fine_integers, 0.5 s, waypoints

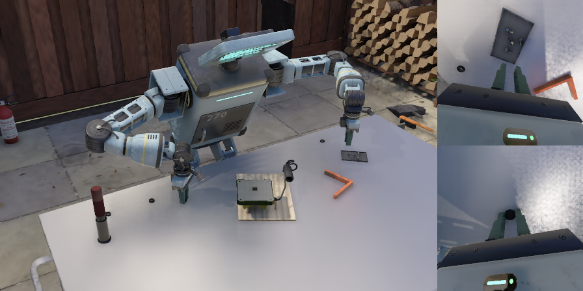R 318 -309 14, 0 0 -100, 68 -74 0, 23. L 380 457 88, 0 0 -100, 88 -48 0, 18. Base. Camera 1717 -903 1170, -75 40 -52, 48 88 0
31764,-30868,1354,29257,11422,-86,2274,38040,45743,8849,26997,16007,11,1838,0,0,0

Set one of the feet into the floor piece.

35580,-22975,9338,32322,14287,3315,1946,39928,33287,13260,24466,12045,-2785,2338,7,0,0
